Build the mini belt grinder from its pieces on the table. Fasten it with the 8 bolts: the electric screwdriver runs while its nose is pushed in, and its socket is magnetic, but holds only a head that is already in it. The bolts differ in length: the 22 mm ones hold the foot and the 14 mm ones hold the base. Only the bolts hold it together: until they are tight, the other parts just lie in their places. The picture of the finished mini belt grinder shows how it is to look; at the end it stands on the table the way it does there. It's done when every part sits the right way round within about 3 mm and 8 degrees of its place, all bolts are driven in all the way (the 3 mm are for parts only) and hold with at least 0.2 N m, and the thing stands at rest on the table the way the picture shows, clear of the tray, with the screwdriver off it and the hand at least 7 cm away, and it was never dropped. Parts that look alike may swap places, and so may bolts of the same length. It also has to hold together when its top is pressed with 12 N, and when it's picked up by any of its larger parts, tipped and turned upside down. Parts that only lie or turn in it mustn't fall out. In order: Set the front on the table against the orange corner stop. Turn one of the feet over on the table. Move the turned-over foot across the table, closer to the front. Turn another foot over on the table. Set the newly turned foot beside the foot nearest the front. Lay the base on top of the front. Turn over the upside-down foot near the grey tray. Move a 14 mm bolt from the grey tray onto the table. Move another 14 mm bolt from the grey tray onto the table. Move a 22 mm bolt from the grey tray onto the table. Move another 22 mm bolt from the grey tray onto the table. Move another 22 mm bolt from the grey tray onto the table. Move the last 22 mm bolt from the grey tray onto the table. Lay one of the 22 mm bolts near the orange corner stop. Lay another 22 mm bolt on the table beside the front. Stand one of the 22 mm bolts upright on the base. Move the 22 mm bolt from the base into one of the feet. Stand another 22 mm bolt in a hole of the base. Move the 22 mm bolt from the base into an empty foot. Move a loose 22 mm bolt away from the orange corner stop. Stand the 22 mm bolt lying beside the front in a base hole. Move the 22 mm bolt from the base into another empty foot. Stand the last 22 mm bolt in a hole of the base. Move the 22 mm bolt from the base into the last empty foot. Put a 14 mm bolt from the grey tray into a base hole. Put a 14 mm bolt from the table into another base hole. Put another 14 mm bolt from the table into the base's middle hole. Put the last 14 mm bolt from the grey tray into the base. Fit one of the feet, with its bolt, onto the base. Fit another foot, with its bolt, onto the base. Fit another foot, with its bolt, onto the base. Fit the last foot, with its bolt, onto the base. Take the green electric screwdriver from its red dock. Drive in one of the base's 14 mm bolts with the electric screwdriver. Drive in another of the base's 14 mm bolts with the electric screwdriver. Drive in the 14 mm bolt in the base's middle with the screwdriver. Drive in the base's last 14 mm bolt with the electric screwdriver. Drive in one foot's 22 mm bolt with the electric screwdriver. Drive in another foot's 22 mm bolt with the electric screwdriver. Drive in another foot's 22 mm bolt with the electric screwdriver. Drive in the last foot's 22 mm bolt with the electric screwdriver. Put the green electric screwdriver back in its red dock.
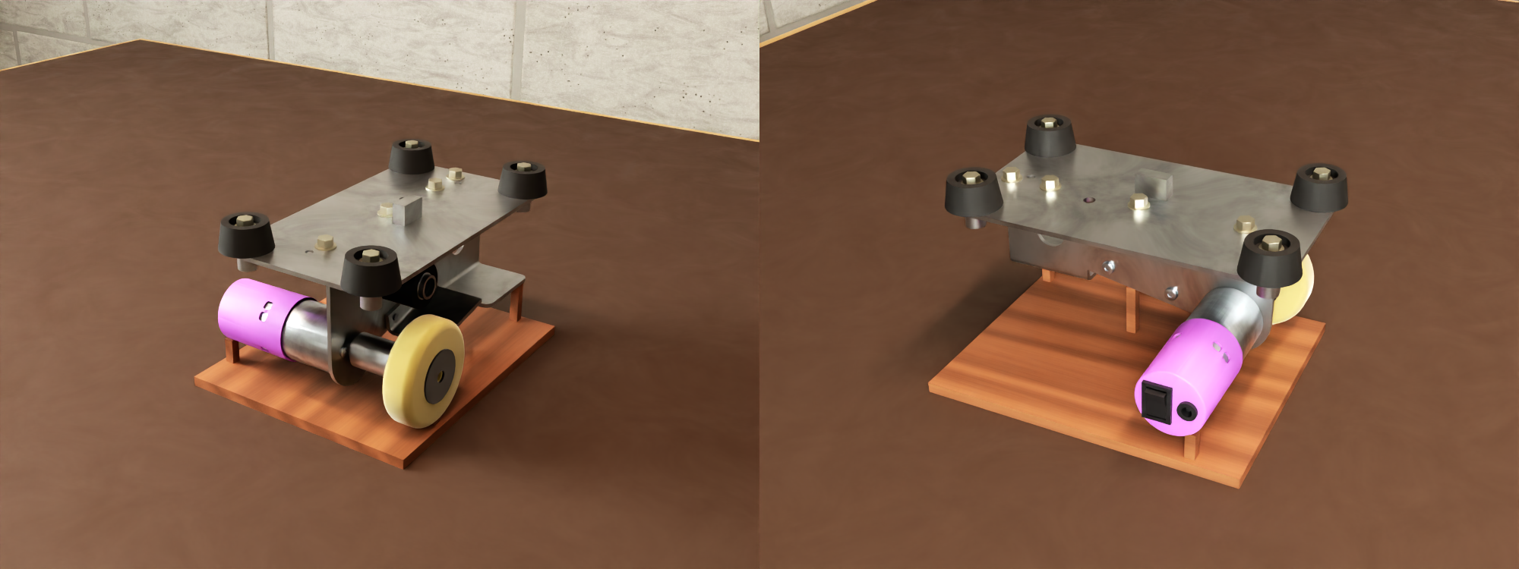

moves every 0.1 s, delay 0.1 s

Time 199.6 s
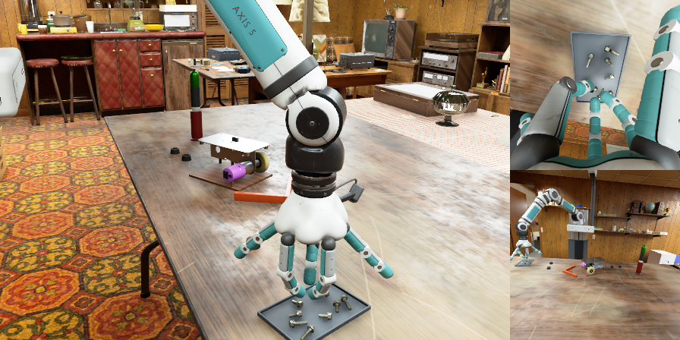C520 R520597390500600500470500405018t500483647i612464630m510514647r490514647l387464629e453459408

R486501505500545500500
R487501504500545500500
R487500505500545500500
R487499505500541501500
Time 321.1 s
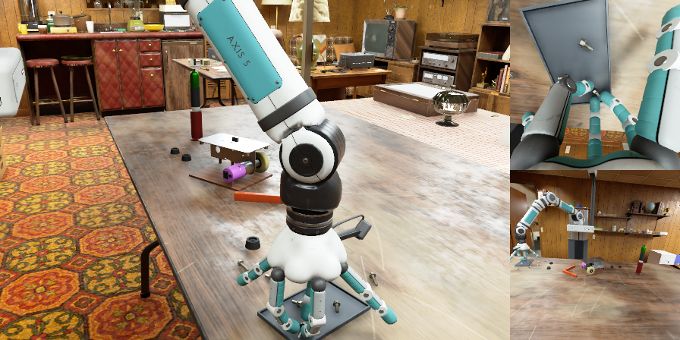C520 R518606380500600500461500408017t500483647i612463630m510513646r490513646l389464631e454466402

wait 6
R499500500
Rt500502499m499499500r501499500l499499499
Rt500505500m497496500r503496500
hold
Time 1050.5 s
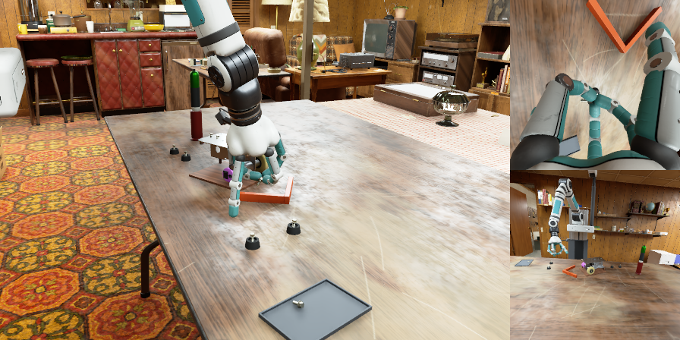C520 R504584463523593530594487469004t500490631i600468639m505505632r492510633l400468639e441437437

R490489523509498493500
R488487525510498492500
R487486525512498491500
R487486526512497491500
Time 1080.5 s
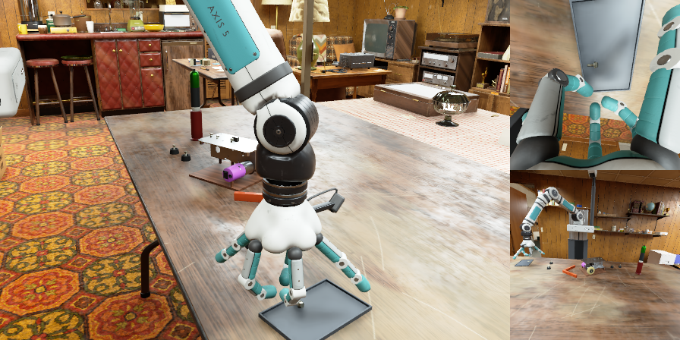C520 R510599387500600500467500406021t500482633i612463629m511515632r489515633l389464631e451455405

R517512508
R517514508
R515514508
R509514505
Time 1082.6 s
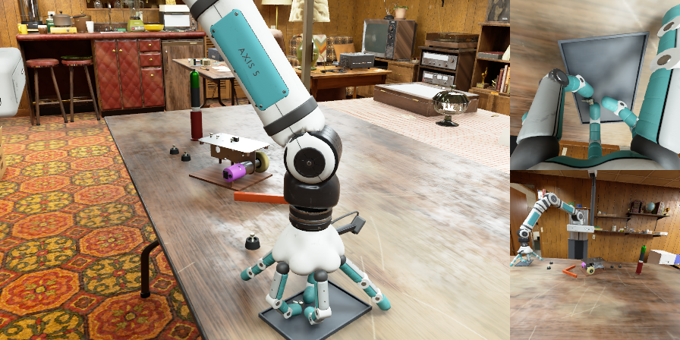C520 R520610392500600500466500406019t500483632i612463629m510514632r490514632l389464631e457469408

Rt500505500m497496500r503496500
Rt500505500m497496500r503496500
Rt500505500r503496500
Rt500499500m497496500r500501500
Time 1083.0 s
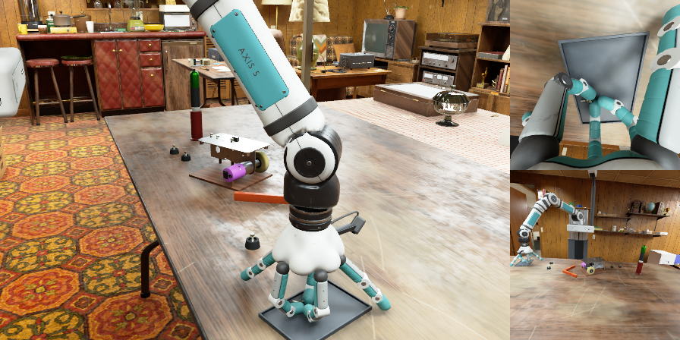C520 R520610392500600500466500406007t500489632i612463629m507509632r493510632l389464631e457469408

Rm497496500
R499500500m496495501
Rt500502499m499500499r501499499l499499499
Rt500504498i497501503m499500498r502497498l501500500
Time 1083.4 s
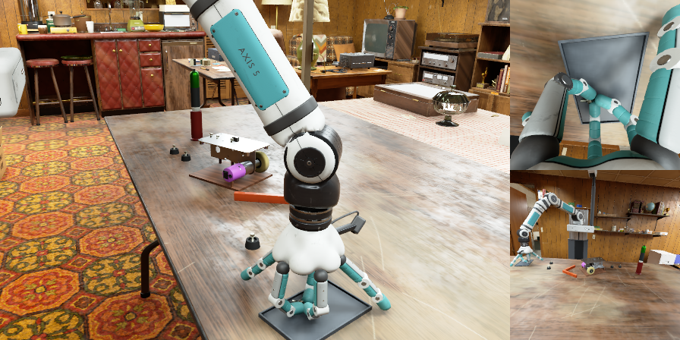C520 R520610392500600500466500406005t500488633i612463629m505505633r492510633l389464631e457469408

Ri494502505l503501502
Rt500502499l504502504
Ri494502505l506502505
Ri494502504l506502505
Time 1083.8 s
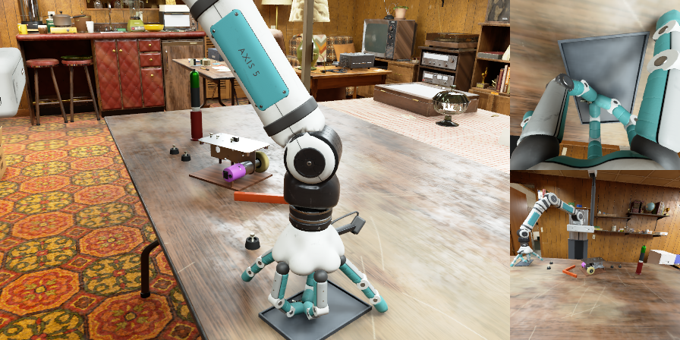C520 R520610392500600500466500406003t500491632i608465633m505505631r492510632l391465632e457469408

R499498500i494502504l504501503
R499496500i495502504l504501503
R498495500
R498496500
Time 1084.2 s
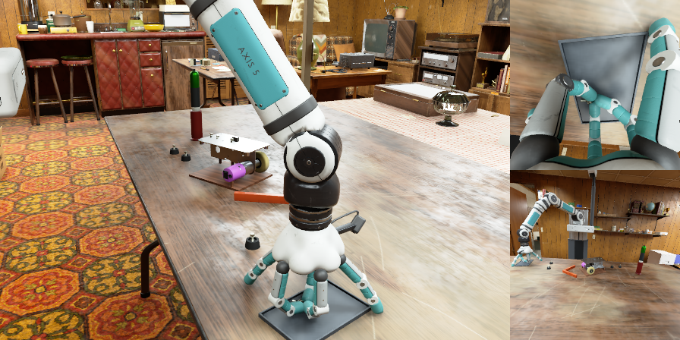C520 R520610392500600500466500406003t500490632i602467637m505505631r492510632l396466637e457468408

hold
hold
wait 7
Rt500501500r503497498
hold
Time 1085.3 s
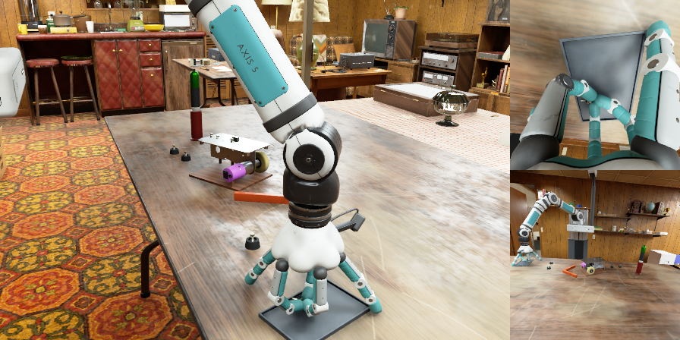C520 R520609392500600500466500406003t500490632i601467639m505505631r492510632l399467639e456467408

hold
Rr502498499
hold
Rt500502499
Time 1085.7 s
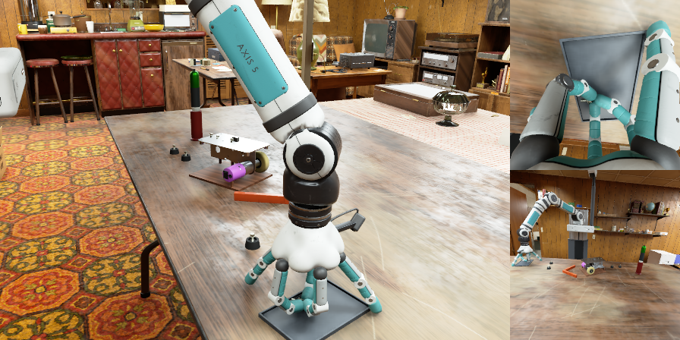C520 R520609392500600500466500406003t500490632i601467639m505505631r493510633l399467639e456467408

Rr502497498
hold
R499500500
R499502500
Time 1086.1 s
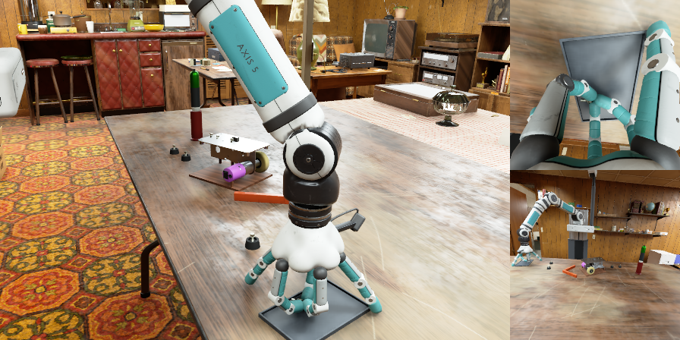C520 R520609392500600500466500406003t500491632i601467639m505505631r493510633l399467639e456467408

R499503500
hold
Rt500501499i499500500m499500500r501499499
Rt500500499i499500500m500499500r500499500
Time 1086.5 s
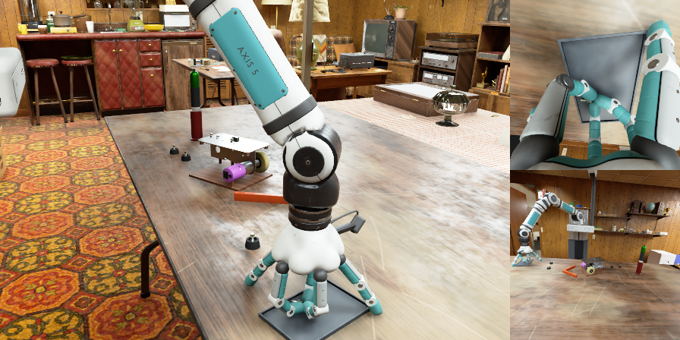C520 R520610392500600500466500406003t500491632i601467639m505505631r493510633l398467638e457468407

Rt500499500i500500501m500501500r500501500
Rt500499500i499500501m501501500r499501500
Rt500499500m501502500
Rt500498500i499500501m501502500r499501500
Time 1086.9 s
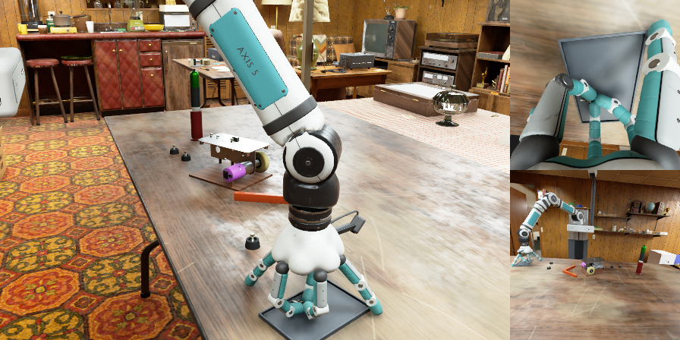C520 R520610392500600501466501406005t500490632i602467638m506505632r492511633l398467638e457468407

Rt500495500i500500499m503505500r497504500l499500500
Rt500493500i503499497m504508500r497505499l496499497
Ri504498497m504507501r498503499l495498496
Ri507497494r500501500l494498495
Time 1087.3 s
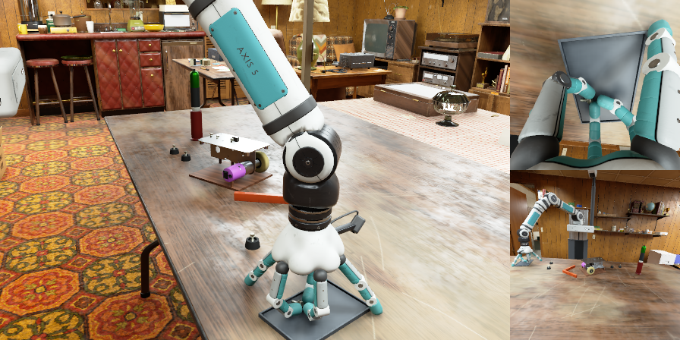C520 R520610392500600501466501406014t500485632i602467638m508509631r490514633l397467638e457468407

Ri508497493l491497492
Ri506498495l494498494
Ri507498494m500501500
Ri504499496
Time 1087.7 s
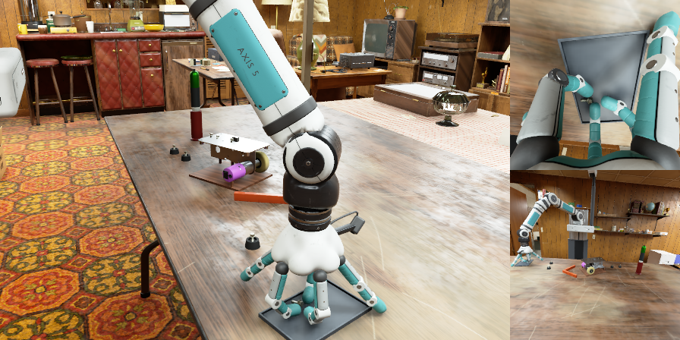C520 R520610392500600500466500406020t500482632i609465633m511514632r489515633l389464630e457468407

hold
Ri501500499
Ri502499498
hold
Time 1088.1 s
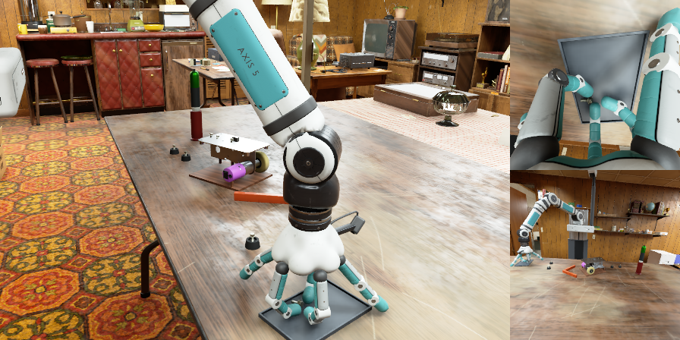C520 R520610392500600500466500406020t500482632i610464631m511514632r489515633l388463629e457468407

R499495500i503499497
R498489500
R494485498
R488484495
R482484493
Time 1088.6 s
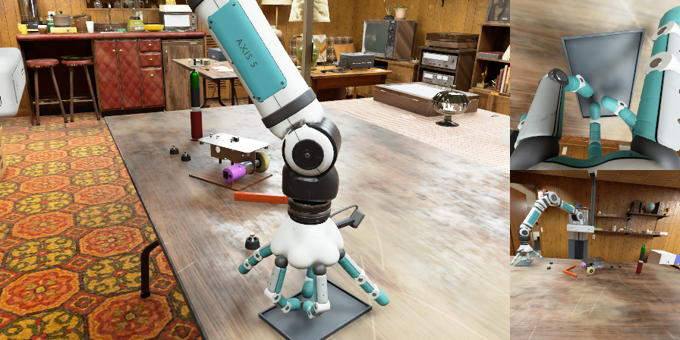C520 R519606391500600500466500406020t500482632i611464631m511514632r489515633l388463629e456465407

R479484493
R481486494
R484490495
R490494497
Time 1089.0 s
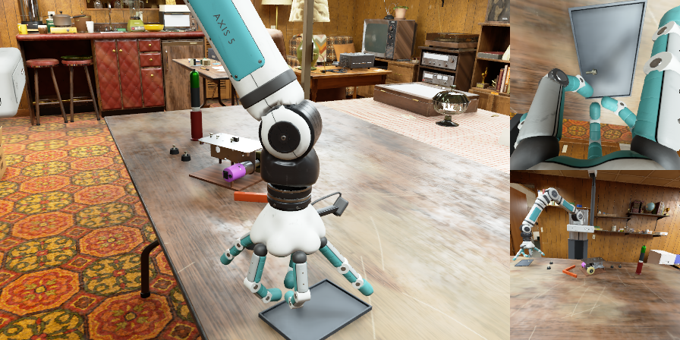C520 R511600388500600500466500406020t500482632i611464631m511514632r490515633l388463629e451457406

hold
hold
hold
hold
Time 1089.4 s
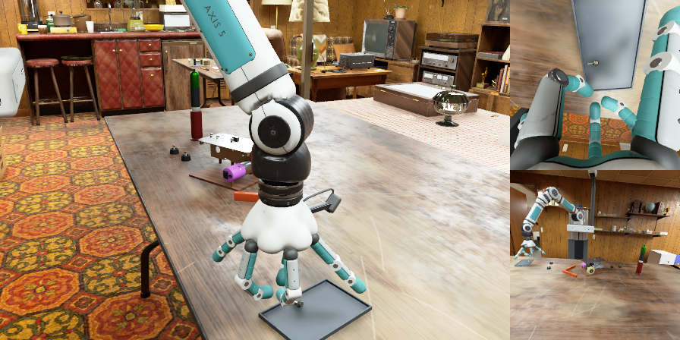C520 R509599387500600500466500406020t500482632i611464631m511514632r490515633l388463629e450455405

R498499500
hold
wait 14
R500499501
R503501503
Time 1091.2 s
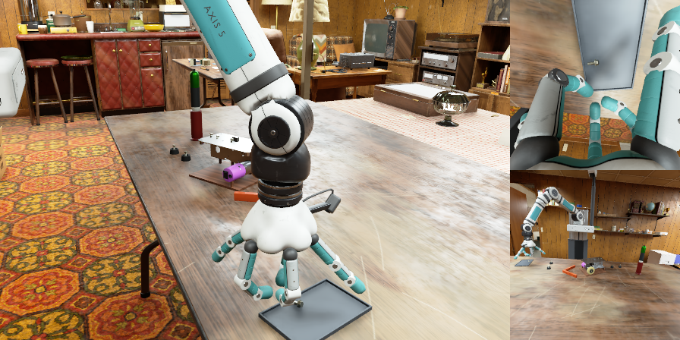C520 R509599387500600500466500406020t500482632i611464631m511514632r490515633l388463629e450455405

R507504505499502500500
R512508507499504500500
R516510508500504500500
R517512508500504500500
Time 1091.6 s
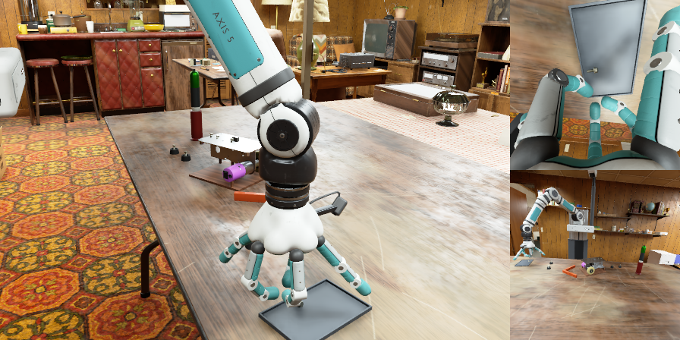C520 R512601389500600499463499407020t500482632i611464631m511514632r490515633l388463629e452458406

R516513507500504499500
R510512504500503499500
R503510501
R500507500
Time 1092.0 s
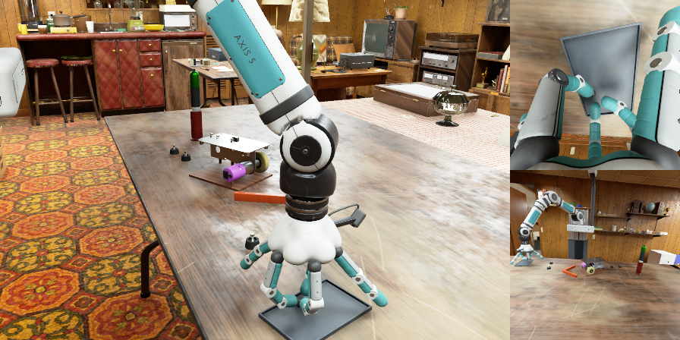C520 R519607392500600500459500409020t500482632i611464631m511514632r490515633l388463629e456465408

R499504500
hold
hold
hold
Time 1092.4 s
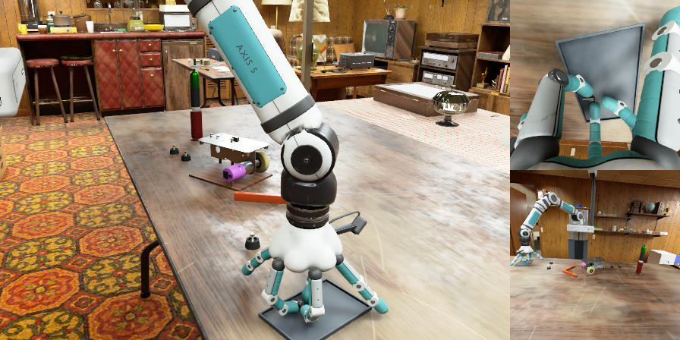C520 R519609392500600500458500409020t500482632i611464631m511514632r490515633l388463629e456467408

hold
hold
R499500500
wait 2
R499500501
hold
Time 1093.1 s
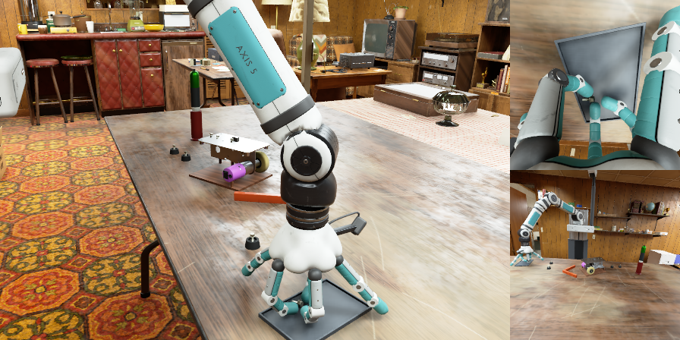C520 R519610392500600500458500409020t500482632i611464631m511514632r490515633l388463629e456468408

hold
R499499500t500503500i502499498m498498500r502497500
Rt500505500m497496500r503496500
Rr503496499
Rt500505500i501500499m497496500r503496500
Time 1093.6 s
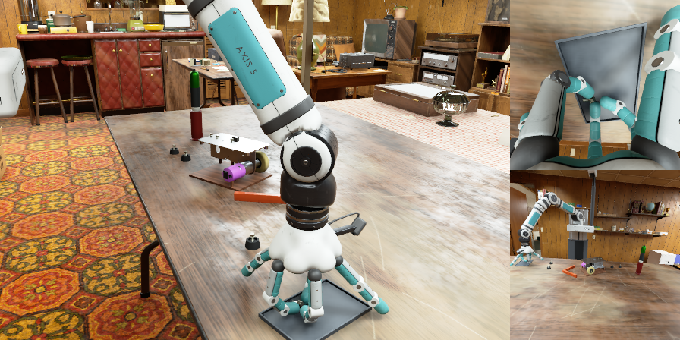C520 R519610392500600500458500409014t500485632i612463630m509512633r492512633l388463629e457468408

Rt500505500m497496500r503496500
R499500500t500499500m497496500r499500500
Rt500498500m497496500r499501500
Rm496495501
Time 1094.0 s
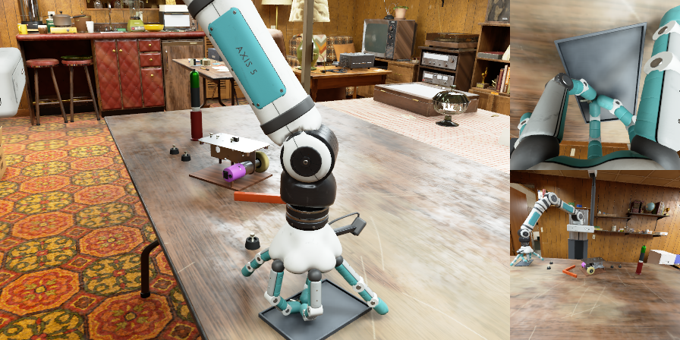C520 R519610392500600500458500409007t500488633i611464630m506508633r492509633l388463629e457468408

Rm496495502r500501500
Rt500502499i501500499m499500499r502499499l500500501
R499500501t500503498i498500501m500501498r503497498l502501502
R499499500t500503498i497501503l504502504
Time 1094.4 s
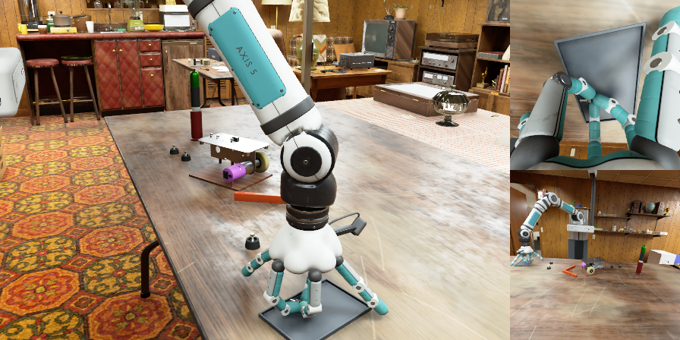C520 R519610392500600500458500409004t500488632i611464631m503503633r492510633l387463629e457468408

Rt500502499i497501503l506502505
Ri499501501l506502505
Ri499500501l506502505
Ri499500501l506502504
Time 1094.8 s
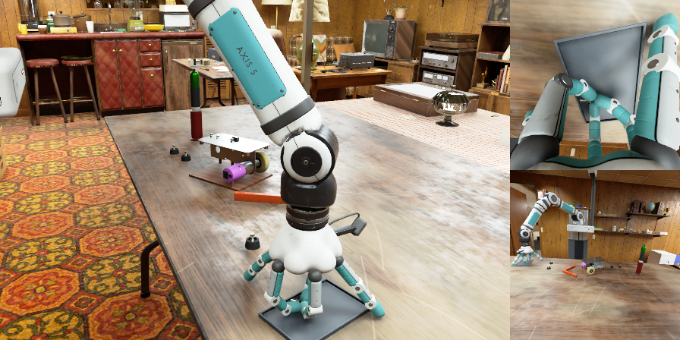C520 R519610392500600500458500409003t500489631i607466635m505504631r493510632l393466634e457468408

Rl506502504
R499498500
R499496500
R499495500
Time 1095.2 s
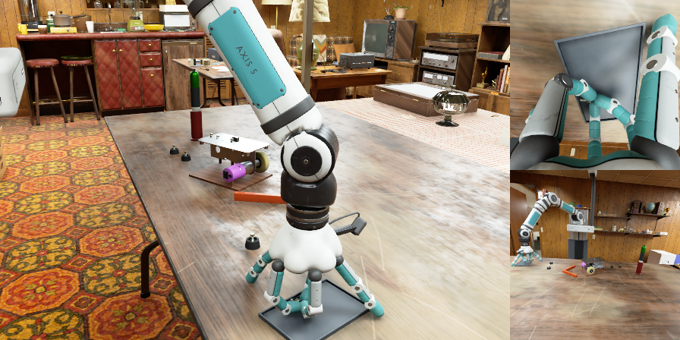C520 R519610392500600500458500409003t500489631i606465635m505504631r493510632l398467638e457468408

R499496501
hold
hold
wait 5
R499501500
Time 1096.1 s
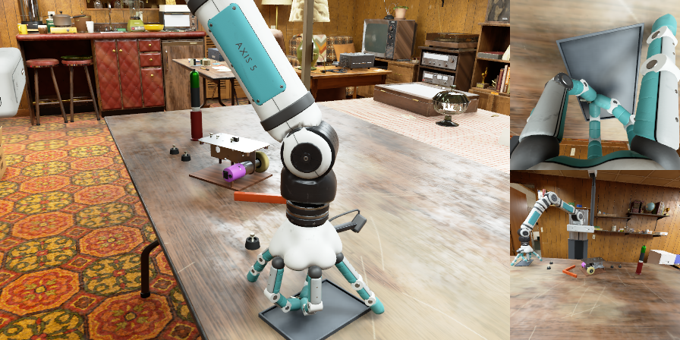C520 R519609392500600500458500409003t500489631i606465635m505504631r493510632l400468639e456467408

R499502500
R499502500
Rm499500500
Rr501499500
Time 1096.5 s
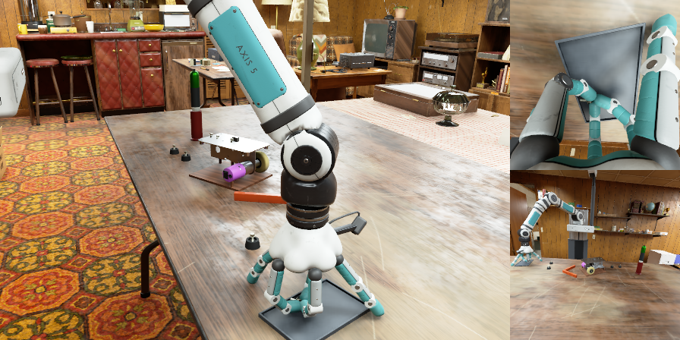C520 R519609392500600500458500409003t500489631i606465635m505504631r493510632l400468639e456467408

Rt500499500m500501500r500501500
hold
Rt500498500m501501500r499501500
Rm501502500
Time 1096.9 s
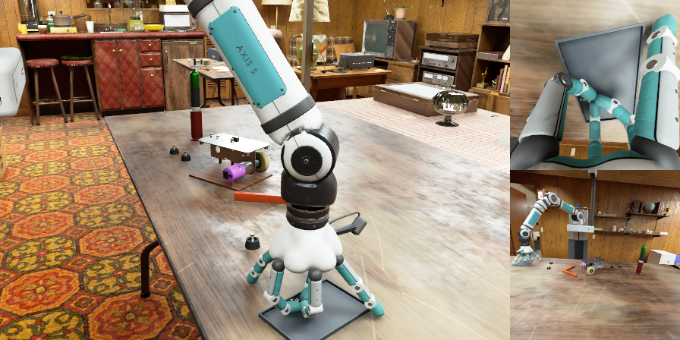C520 R519610392500600500458500409005t500489631i606465635m505505631r492511633l400468639e457468408

Rt500497500m502503500r498502500
Rt500495500i502499498m504507500r497504499l497499498
Rt500496501i504499496m505508501r498503500l492497494
Rt500497501i505498495r499502500l491497493
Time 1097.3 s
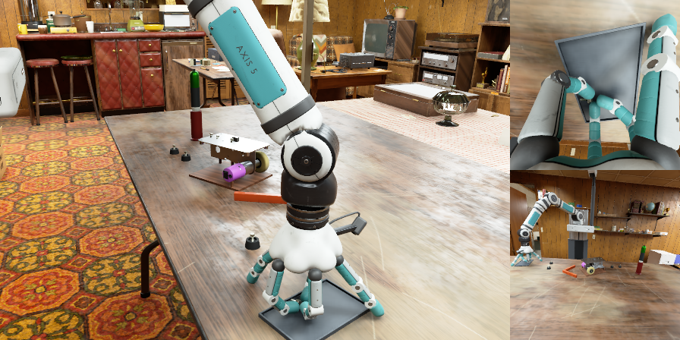C520 R519610392500600500458500409013t500484631i606465635m508509631r490513632l398467638e457468408

Ri505499495m502504501l491497493
Ri504499497
Rl496499497
hold
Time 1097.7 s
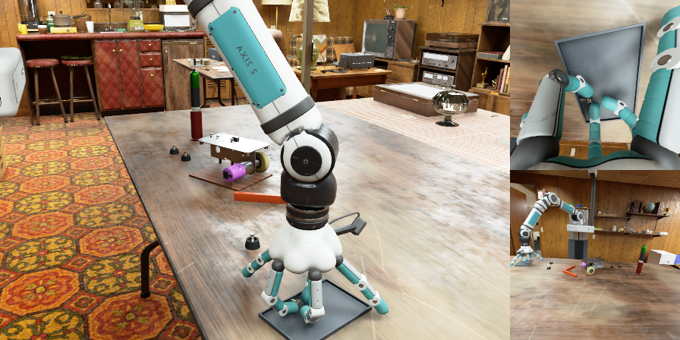C520 R519610392500600500458500409019t500483632i612464629m511514632r489514633l388464630e456468408

hold
hold
R499497500
R499491500
R497485500
